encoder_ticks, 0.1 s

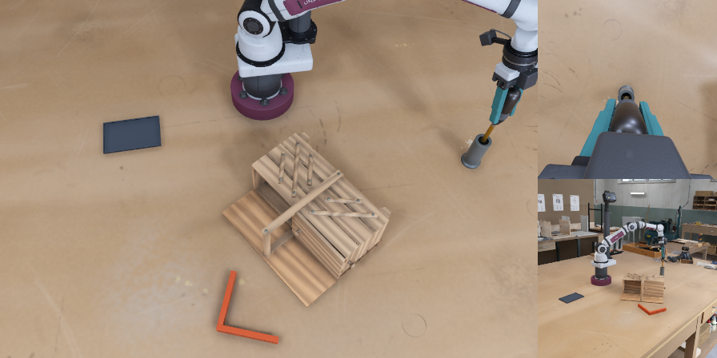R joints -64 50 50 -34 84 21, 282 496 202, 20 8 -98, 36 -93 0, 33. Camera 879 -82 1090, -49 5 -87, 13 99 -1
1319,2621,2612,1667,3001,2289,33

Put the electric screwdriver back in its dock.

1322,2633,2637,1686,2959,2312,23
